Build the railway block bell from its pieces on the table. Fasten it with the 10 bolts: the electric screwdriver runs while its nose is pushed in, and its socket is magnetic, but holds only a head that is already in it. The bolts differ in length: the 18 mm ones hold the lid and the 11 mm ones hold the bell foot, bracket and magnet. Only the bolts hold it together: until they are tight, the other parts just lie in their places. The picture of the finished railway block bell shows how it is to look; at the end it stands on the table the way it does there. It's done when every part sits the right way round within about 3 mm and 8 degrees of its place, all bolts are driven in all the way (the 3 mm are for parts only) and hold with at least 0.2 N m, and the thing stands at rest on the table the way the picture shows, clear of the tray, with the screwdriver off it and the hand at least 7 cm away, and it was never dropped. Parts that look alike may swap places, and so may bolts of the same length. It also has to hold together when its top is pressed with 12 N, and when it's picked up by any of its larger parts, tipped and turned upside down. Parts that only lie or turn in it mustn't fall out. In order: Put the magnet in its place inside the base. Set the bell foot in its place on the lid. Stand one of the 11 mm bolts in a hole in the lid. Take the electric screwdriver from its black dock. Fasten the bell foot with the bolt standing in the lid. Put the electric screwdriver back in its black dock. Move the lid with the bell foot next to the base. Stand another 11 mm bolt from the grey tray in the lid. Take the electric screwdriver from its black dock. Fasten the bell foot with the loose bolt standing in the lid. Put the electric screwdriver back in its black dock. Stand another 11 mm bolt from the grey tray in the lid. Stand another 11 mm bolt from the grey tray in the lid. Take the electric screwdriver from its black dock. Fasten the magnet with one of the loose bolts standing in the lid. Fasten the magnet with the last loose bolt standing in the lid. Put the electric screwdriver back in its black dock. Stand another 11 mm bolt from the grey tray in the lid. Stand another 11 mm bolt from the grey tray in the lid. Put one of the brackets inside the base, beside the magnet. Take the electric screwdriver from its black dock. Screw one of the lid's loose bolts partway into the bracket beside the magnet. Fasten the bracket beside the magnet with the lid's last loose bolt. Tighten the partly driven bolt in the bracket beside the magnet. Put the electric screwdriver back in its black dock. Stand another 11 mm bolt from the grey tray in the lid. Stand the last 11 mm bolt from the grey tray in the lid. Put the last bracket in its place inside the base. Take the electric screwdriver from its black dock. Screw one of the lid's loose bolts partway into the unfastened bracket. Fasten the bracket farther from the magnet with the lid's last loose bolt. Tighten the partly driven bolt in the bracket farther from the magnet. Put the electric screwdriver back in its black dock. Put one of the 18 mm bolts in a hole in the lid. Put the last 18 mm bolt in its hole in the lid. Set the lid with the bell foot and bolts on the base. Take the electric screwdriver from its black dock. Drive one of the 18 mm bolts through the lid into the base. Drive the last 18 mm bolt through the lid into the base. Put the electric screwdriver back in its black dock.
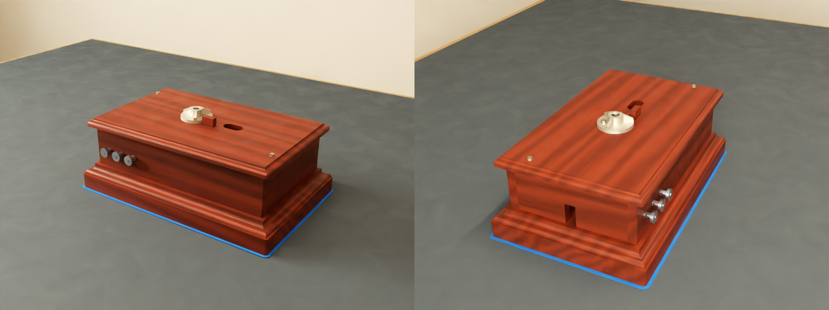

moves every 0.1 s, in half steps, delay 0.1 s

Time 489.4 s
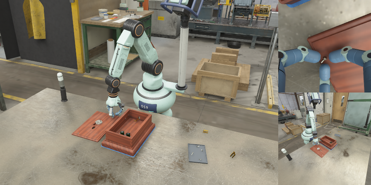C527 R462722604500600501404501474017t500484632i514508633m486508633e493582630

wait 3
R500504500
R500506500
R500506500
R500504500
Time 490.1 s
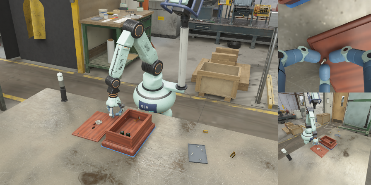C527 R462723604500600500404500474017t500484632i514508632m486508632e493583630

hold
hold
R500502500t500501500i500500501m501500500
Rt500502499i498499499m502499499
